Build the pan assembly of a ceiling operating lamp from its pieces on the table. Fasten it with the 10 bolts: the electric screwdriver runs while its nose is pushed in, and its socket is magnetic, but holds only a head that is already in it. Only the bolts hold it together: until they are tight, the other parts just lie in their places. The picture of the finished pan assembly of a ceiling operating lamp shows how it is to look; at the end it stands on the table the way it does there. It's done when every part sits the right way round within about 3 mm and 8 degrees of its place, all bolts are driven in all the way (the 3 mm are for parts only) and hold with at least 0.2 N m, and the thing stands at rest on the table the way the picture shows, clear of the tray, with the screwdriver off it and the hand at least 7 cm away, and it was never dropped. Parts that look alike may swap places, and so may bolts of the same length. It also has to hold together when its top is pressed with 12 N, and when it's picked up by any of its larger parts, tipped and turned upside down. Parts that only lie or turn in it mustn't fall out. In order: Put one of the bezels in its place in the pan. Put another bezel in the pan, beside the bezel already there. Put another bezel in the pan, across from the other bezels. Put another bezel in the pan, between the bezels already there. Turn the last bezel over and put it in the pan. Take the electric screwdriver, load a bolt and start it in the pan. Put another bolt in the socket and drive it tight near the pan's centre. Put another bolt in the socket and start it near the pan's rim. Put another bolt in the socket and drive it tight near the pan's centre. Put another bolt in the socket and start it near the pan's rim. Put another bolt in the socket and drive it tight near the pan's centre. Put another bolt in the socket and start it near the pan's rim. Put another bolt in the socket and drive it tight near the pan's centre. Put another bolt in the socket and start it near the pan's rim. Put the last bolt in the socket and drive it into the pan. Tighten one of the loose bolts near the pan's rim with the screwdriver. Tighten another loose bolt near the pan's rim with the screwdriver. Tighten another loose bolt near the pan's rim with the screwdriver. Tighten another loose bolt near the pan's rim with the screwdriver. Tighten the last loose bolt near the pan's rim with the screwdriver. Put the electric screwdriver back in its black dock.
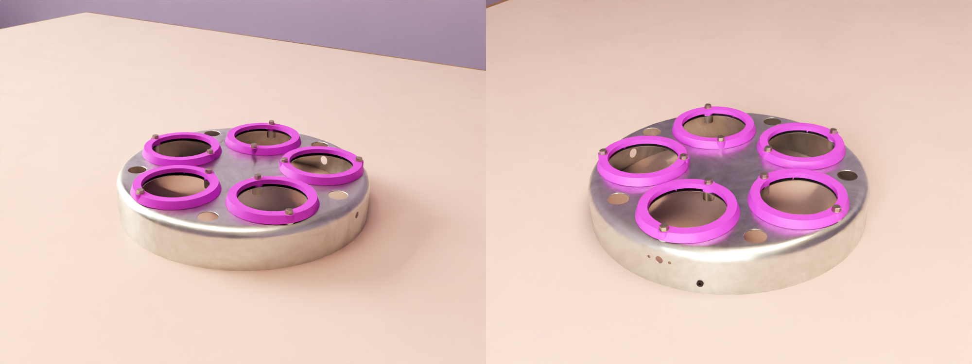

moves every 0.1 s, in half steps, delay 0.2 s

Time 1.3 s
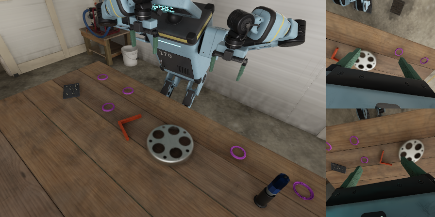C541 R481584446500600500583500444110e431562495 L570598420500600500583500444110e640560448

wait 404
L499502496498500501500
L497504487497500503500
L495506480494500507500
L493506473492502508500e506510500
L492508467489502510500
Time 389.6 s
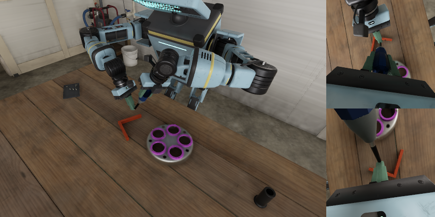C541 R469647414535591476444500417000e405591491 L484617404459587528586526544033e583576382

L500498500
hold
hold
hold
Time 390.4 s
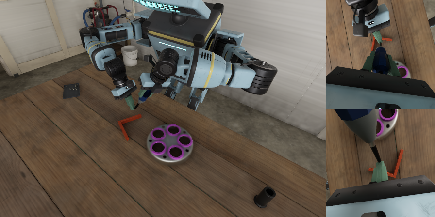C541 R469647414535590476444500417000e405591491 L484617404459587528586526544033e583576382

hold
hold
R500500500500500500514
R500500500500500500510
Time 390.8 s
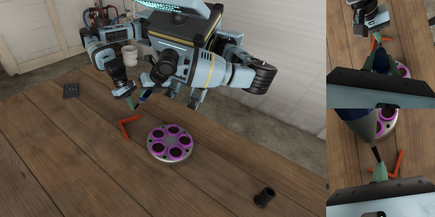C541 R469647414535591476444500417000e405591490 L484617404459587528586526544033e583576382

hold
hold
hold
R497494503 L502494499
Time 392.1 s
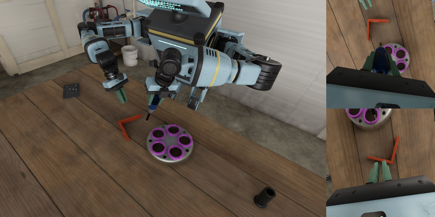C541 R454643424531593478441501419010e399587503 L496619391478596515593517532033e585572383

R410516561509506506500 L533526461486510482500
R410518559509506506500e486496569 L524526473491506487500
R409518557508508508500 L512520487496502493500
R409516557508508508500 L505516495
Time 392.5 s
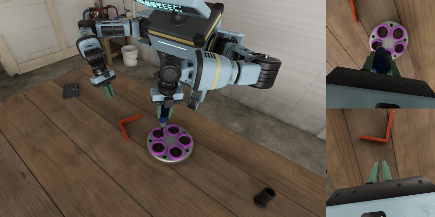C541 R435646437526595482437502422010e394589519 L506625379496600502598503521033e584572383

R408518559508506508500 L500510500498500499500
R408518561506506508500 L499508502
R407516563506508508500
R407516563508508508500
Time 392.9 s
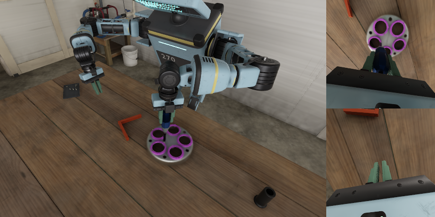C541 R415650449520597487433503426010e392589533 L507629377500600500598500520033e584573383

R410516561508506508500e503496544
R410518559506506508500 Le499492502
R410516559506508508500
R410516561508508508500
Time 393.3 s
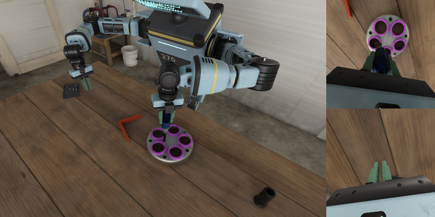C541 R395654463513599491429503429010e393589544 L507630378499600500598501520033e584574383

R410518561508508508500
R410516559506508510500
R413518558506506510500
R418520553506506508500
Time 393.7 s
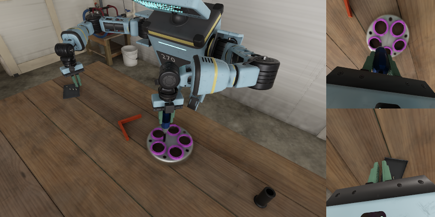C541 R375657476508600495425502434010e394590551 L507630378499600500598501520033e584572383

R431524544504506507500
R446530533503504505500
R465534522503502505500
R480536513
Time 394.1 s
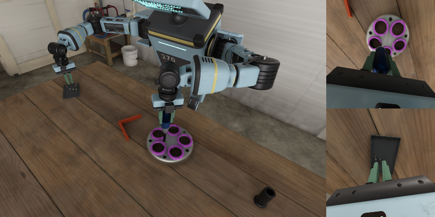C541 R358662488502600499422501438010e394592553 L507630378499600500598501520033e584572383

R490534506
R498528501
R500520500
R500512500
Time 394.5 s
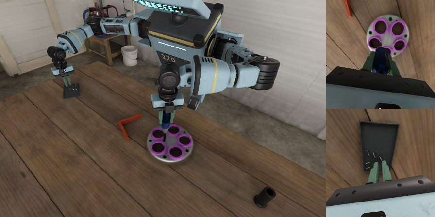C541 R352670491500600500421500438010e394594552 L507630378499600500598501520033e584572383

hold
R500502500
hold
hold
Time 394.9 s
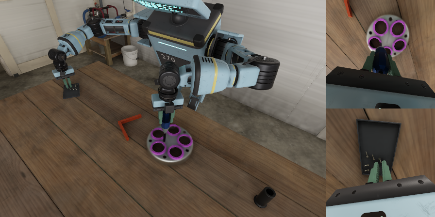C541 R352672491500600500421500438010e394595551 L507630378499600500598501520033e584572383

hold
hold
hold
hold
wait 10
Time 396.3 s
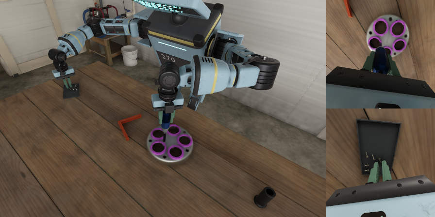C541 R352673491500600500421500438010e394595551 L507630378499600500598501520033e584572383

hold
hold
hold
hold
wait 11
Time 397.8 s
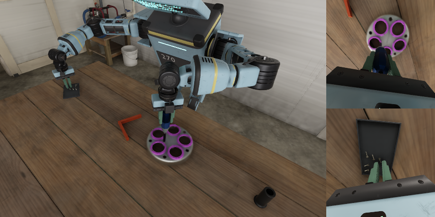C541 R352673491500600500421500438010e394595551 L507630378499600500598501520033e584572383

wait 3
R500500500500500500504
R500502500500494500500 L502500501
R498506499500488500500 L502502501
R498508499500490500497 L502504501
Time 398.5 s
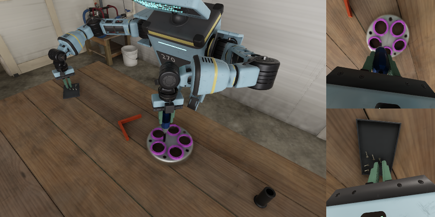C541 R352673491500600500421500438012e394595551 L507630378499600500598501520033e584572383

R500510500 L500502500
R499510502 L500502500
R499510502 L500504500
hold
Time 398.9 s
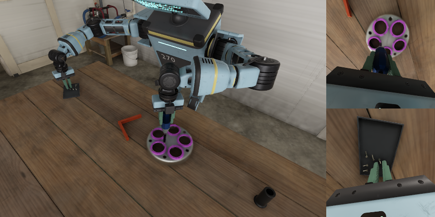C541 R352674491500600500425500434011e394595550 L507631378499600500598501520033e584573383

R502504501
hold
hold
R500502500
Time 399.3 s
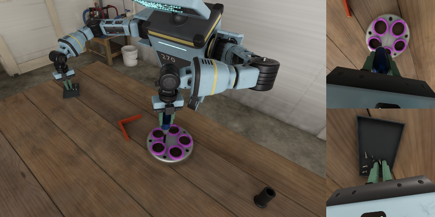C541 R352676491499600500425500434011e394596550 L507632378499600500598501520033e584573383

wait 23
R500502500500500500489 L500500500
L499502502
L499506502
L498506499
L500506500
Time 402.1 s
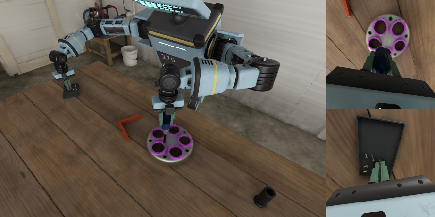C541 R352676491500600500425500434002e394596550 L507632378499600500598501520033e584574383

L500502500
hold
hold
hold
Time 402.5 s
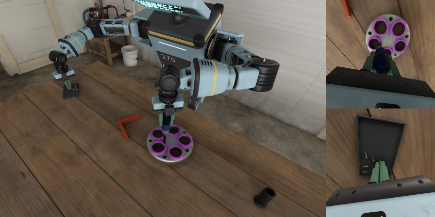C541 R352676491500600500425500434002e394596550 L507633378499600499598501520033e584574383

hold
hold
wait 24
R500496500e500490500 L500506500
R500486500 L500508500
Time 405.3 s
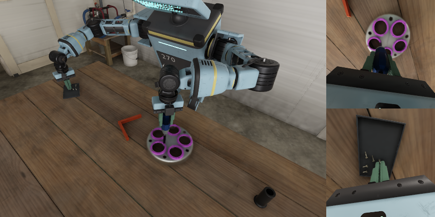C541 R352676491500600500425500434002e394596550 L507633378499600500598501520033e584574383

R503474495498500499500 L500508500
R510466492499500498500 L500508500
R525460484497498495500
R540460473496498493500
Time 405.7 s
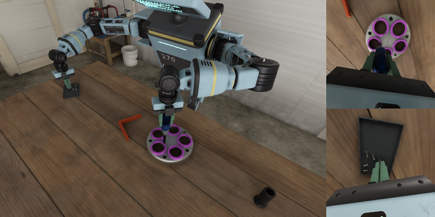C541 R352673491500600500425500434002e394594551 L507633378499600500598501520033e584574383

R558468461493496488500
R575478451491496485500
R587486442489494485500
R593488437488494482500 L500506500
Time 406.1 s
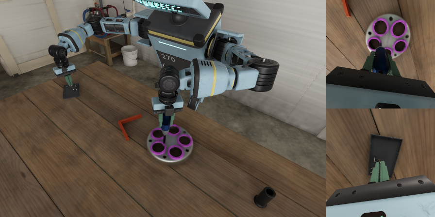C541 R361665485505600496426501432002e394592552 L507633378499600499598501520033e584574383

R593492435486494482500e496498482
R593492435486494482500
R595490438486494482500 L500506500
R595490438486494482500
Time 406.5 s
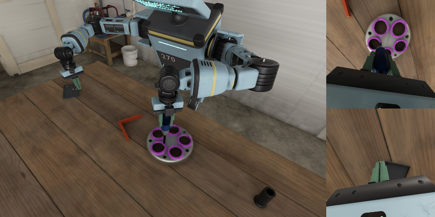C541 R380662472517598488430504429002e394592550 L507634378499600499598501520033e584574383

R595490438486494484500
R595490438488496484500e496502466 L500508500
R593490435486496484500
R593490435486494484500
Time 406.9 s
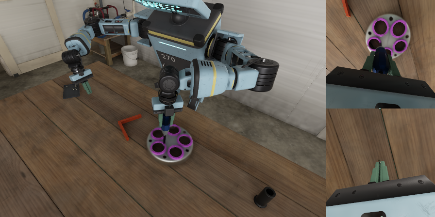C541 R401660459530593479434505425002e393594545 L507634378499600499598501520033e584574383

R595492438486494484500
R595490438486494484500e500510454
R594490440486496484500
R595488438486496484500 L500506500
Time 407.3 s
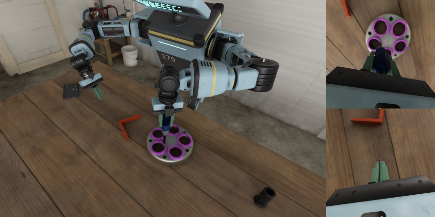C541 R422658445542586472437505422002e393595536 L507634378499600499598501520033e584574383

R593486437484496483500
R593490437484494483500e509516442
R590490441485496486500
R585490444487496486500
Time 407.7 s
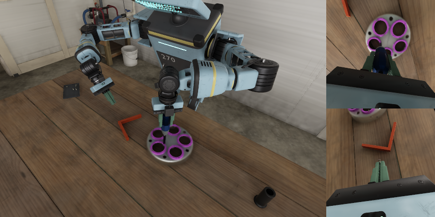C541 R442655432553577464441504420002e393599524 L507634378499600499598501520033e584575383

R573490451487498488500 L500506500
R556494461488498491500
R538496473491498494500
R523498481495500495500
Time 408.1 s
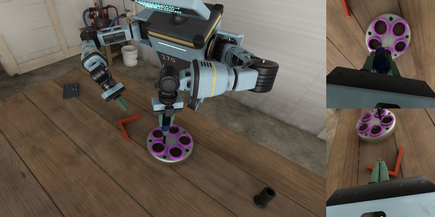C541 R460653419561567459443501418002e397603512 L507634378499600499598501520033e584575383

R513498491499500498500 L501506498
hold
L500508500
hold
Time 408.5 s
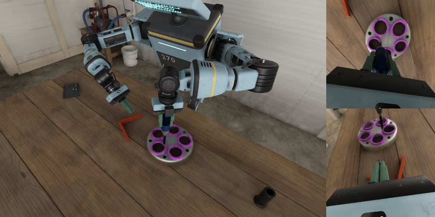C541 R467652415564563457444500417002e398605508 L507634378499600500598501520033e584575383

hold
hold
hold
hold
